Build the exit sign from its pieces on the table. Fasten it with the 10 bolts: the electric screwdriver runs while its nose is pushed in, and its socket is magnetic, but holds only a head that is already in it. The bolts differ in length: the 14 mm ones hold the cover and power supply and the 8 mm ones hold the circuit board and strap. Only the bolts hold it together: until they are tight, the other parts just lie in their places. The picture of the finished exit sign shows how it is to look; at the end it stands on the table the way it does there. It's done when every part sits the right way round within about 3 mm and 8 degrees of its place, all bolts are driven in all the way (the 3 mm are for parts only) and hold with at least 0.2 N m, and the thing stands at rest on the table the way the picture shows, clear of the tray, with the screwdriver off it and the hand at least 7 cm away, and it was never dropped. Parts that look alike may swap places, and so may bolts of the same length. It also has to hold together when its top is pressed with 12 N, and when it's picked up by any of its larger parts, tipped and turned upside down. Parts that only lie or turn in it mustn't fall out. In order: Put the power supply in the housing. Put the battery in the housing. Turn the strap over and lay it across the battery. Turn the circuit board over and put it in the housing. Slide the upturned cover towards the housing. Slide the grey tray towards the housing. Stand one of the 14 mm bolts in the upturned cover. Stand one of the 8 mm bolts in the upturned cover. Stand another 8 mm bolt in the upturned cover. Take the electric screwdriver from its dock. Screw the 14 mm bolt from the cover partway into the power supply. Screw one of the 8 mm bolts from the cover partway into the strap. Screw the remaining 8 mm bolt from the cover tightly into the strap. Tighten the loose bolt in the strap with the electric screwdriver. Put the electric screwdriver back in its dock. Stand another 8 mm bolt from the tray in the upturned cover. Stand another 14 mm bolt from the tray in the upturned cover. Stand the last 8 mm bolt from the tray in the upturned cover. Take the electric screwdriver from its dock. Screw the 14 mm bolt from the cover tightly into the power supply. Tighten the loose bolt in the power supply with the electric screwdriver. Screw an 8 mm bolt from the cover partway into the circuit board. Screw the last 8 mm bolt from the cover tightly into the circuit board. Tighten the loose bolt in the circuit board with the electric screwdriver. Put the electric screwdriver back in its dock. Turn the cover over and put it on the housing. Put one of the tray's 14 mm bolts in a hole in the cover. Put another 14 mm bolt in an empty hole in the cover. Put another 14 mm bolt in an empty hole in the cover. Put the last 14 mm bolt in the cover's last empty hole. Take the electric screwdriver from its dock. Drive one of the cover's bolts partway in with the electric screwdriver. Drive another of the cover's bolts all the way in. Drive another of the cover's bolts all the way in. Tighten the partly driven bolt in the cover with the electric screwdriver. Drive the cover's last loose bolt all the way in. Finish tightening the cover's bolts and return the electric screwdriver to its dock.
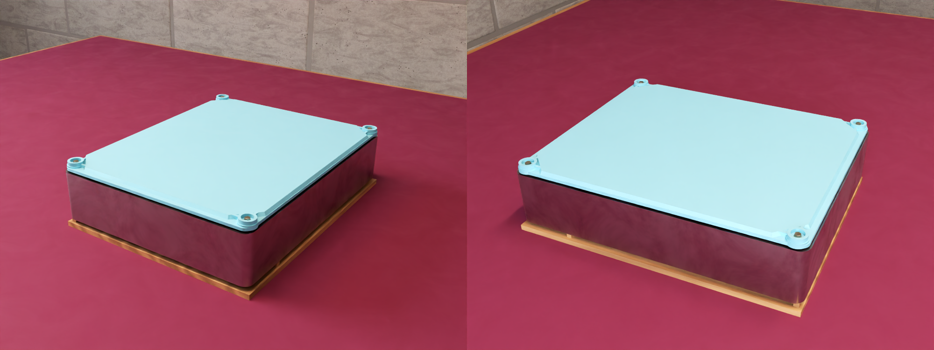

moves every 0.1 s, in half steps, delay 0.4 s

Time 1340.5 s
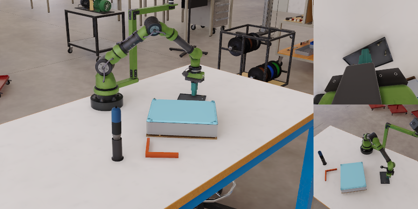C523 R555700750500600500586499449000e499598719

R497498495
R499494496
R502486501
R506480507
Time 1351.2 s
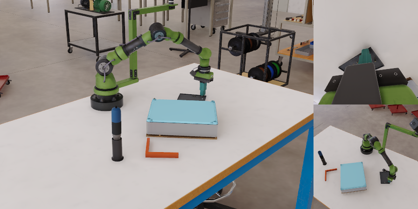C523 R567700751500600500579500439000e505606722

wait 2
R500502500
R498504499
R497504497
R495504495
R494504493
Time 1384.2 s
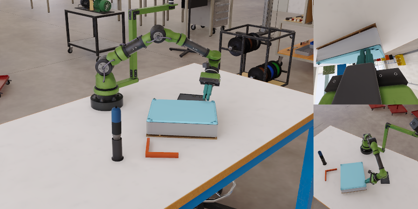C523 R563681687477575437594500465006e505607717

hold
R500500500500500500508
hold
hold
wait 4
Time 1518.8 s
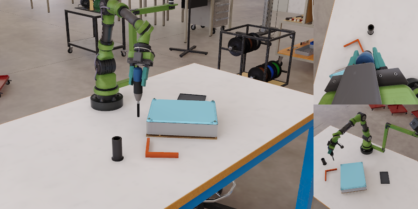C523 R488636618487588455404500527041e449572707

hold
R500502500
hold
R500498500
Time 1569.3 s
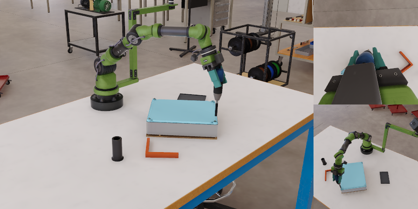C523 R570639625537589474443500418041e481600677

R498514500
hold
hold
hold
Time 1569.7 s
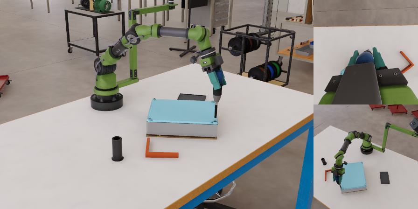C523 R570643625537589474443500418041e480599677

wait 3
R500502502
R500506502
R500508500
R500508498
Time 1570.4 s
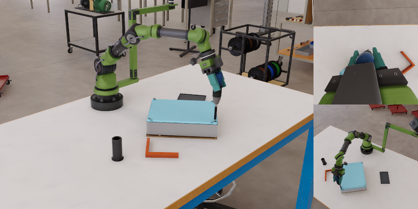C523 R569644625537589474443500418041e480598677

R500508500
R498508500
R498510500
R500512500
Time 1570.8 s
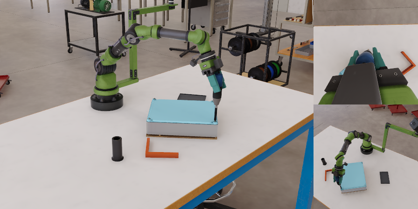C523 R570645625537589474443500418041e479599676

R500514500
R499516502
R499516502
R498516500
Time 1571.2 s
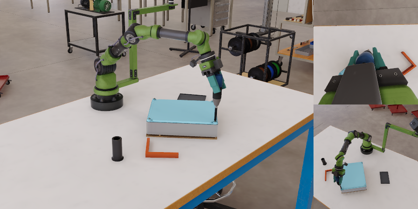C523 R570646625537589474443500418041e479598676

hold
hold
hold
hold
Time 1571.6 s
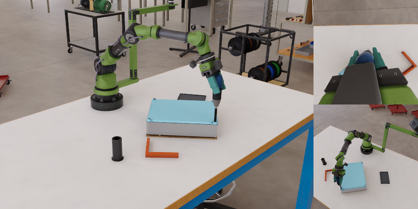C523 R569647626538589474443500418041e479598676

hold
hold
hold
hold
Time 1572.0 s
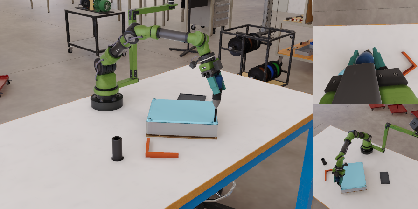C523 R569647626538589474443500418041e479598676

hold
hold
hold
hold
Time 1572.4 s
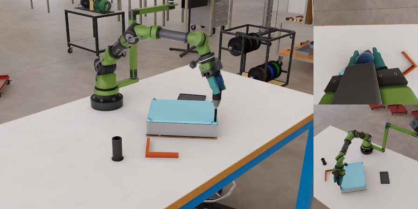C523 R569647626538589474443500418041e479598676

hold
hold
R500514500
hold
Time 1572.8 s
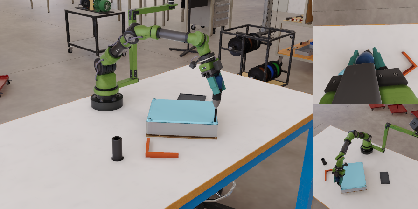C523 R569647626538589474443500418041e479598676

R500514502
R500514500e498506492
hold
hold
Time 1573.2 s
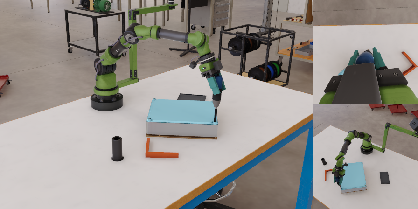C523 R569647626538589474443500418041e479598676

R500516500
hold
hold
hold
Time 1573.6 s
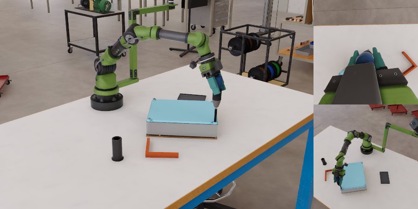C523 R569647626538589474443500418041e478598675

R500514500
R500514502
R500516502
hold
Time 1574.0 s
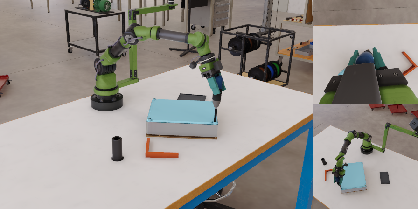C523 R569647626538589474443500418041e478598675

hold
hold
hold
R502516500
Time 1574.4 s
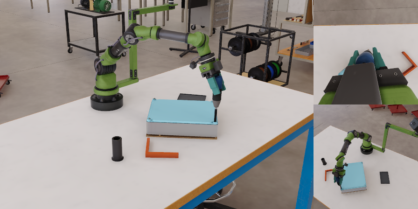C523 R570648626538589474443500418041e478598676

hold
hold
R500516500500500500500
hold
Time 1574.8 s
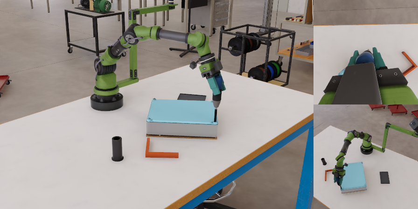C523 R570648626537589474443500418041e479599676

R500516500
hold
hold
hold
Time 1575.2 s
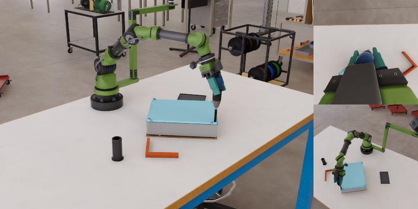C523 R570648626538589474443500418041e478598676

hold
hold
hold
hold
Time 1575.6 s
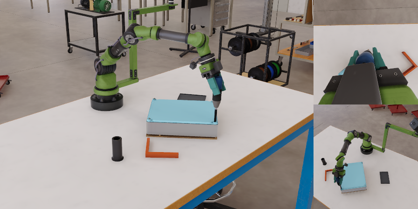C523 R570648626538589474443500418041e478598675

R500516500
hold
hold
hold
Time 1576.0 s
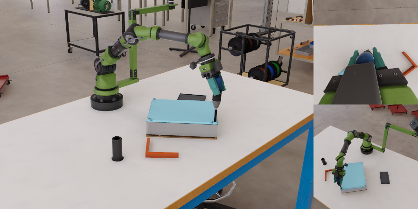C523 R570648626538589474443500418041e478598675

hold
hold
hold
hold
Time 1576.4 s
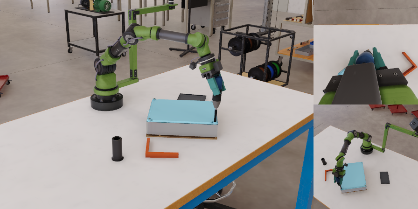C523 R569648626538589474443500418041e478598675

hold
hold
hold
hold
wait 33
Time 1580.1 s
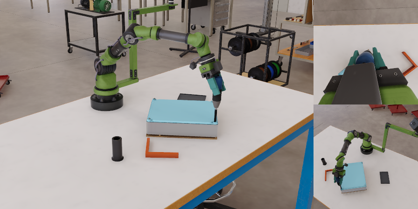C523 R569648626538589474443500418041e478598676

hold
hold
hold
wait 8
R502510500
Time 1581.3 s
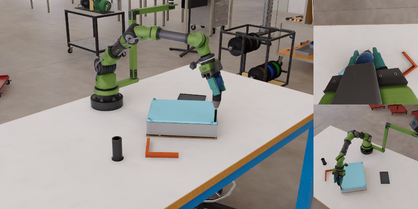C523 R569648626538589474443500418041e478598676

R502502500
R502490500
R500480502
R484472504
R460468505
R433480504
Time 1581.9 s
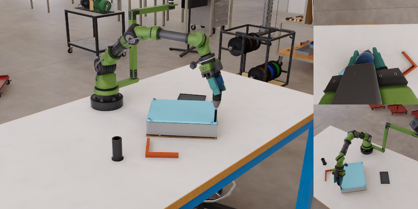C523 R570647626537589474443500418041e479599676

R414486508
R403490509
R403490509
R403490507
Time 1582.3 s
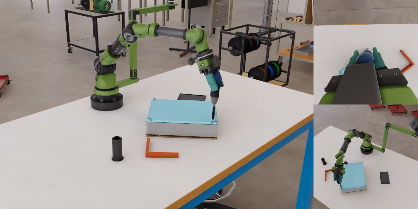C523 R564643626537589474443500418041e471592677

R403490509
R401490507
R399488506e444470557
R397490508
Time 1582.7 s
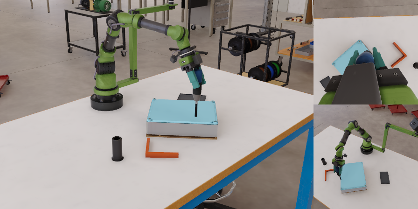C523 R544641628538589474443500418041e454581685

R396492511e479474583
R404492511
R418488509
R442496508
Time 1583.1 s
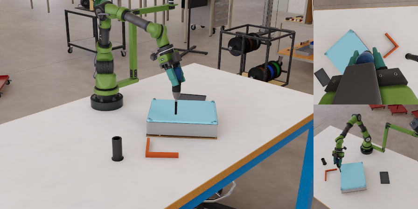C523 R522639629538589474443500418041e442574698

R470512503
R487514499
R496506499
hold
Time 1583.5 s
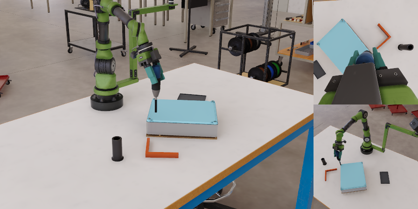C523 R502638632537589474443500418041e442571713

hold
hold
hold
hold
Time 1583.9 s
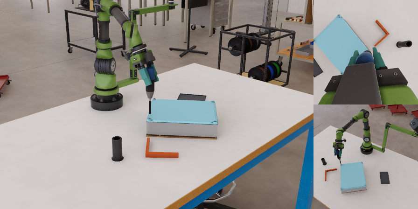C523 R500640632537589474443500418041e442571713

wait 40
R500502500
R498508499
R496514501
R496514501
R498510500
hold
R500500500
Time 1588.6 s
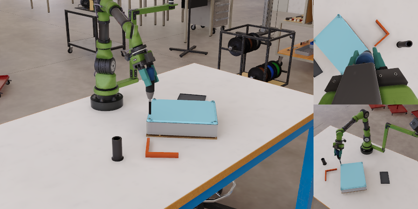C523 R500642632537589474443500418041e442571712

hold
hold
hold
hold
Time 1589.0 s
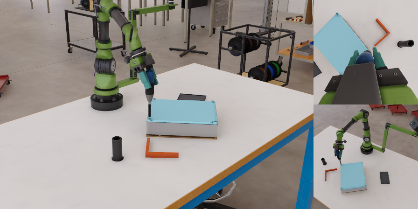C523 R499644632537589474443500418041e442571712

R498500500
R498504500
R498508500
R499508502
R499506502
R498506500
R498508500
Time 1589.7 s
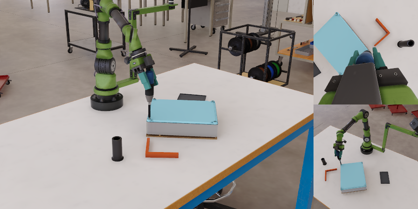C523 R499645632537589474443500418041e442571712

R498508500
R499510502
R499512504
hold
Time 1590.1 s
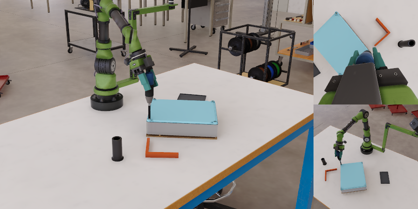C523 R499646632538589474443500418041e442571712

hold
hold
hold
hold
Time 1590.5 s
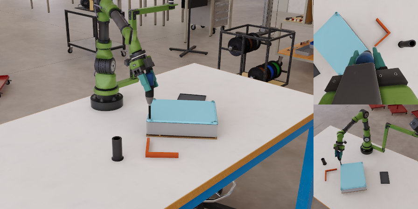C523 R499646632538588473443499418041e442571712

hold
hold
hold
hold
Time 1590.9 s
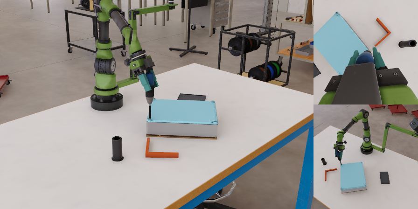C523 R499646632538588473443500418041e442571712

hold
hold
hold
hold
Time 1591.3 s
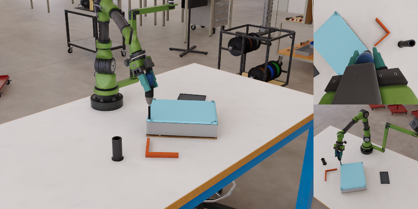C523 R499647632538589473443499418041e442571712

R500508502
hold
R500508502
hold
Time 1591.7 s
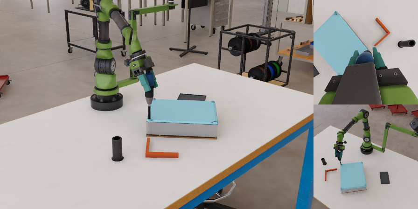C523 R499647632538589473443499418041e442571712

R499508502
hold
R499508502
hold
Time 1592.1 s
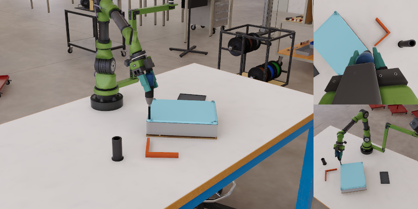C523 R499647632537589473443499418041e442571712

hold
hold
R499506502
hold
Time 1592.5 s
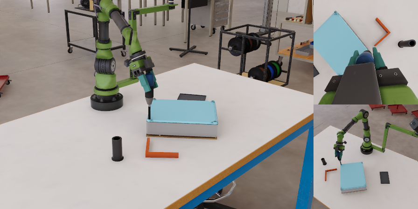C523 R499647632538589473443499418041e442571712

hold
hold
hold
hold
